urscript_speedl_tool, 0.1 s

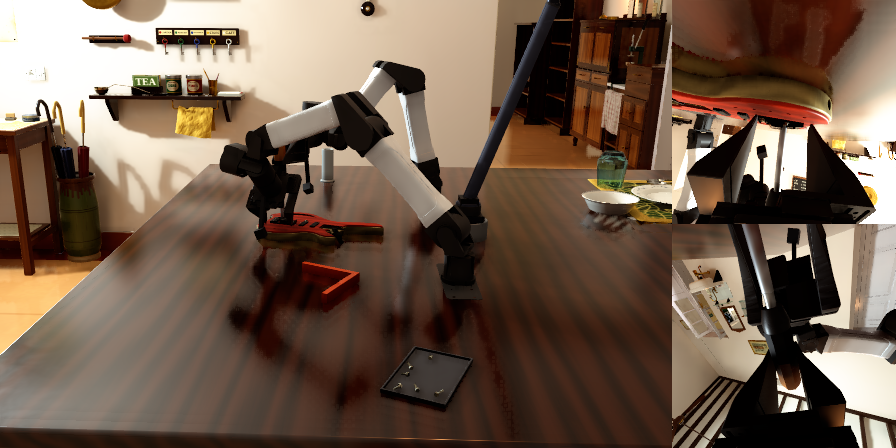R -137 327 1642, -43 -5 -90, 90 -4 -43, 27. L -141 465 1594, 22 66 72, -95 -1 30, 66. Camera 1262, 0 28 96, 100 -1 0

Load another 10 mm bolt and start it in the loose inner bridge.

speedl(in_tool([0.000, 0.000, 0.000, 0.00, 0.00, 0.00]), a=5) # right
rq_move(199) # right
speedl(in_tool([0.000, 0.000, 0.000, 0.00, 0.00, 0.00]), a=5) # left
rq_move(31) # left
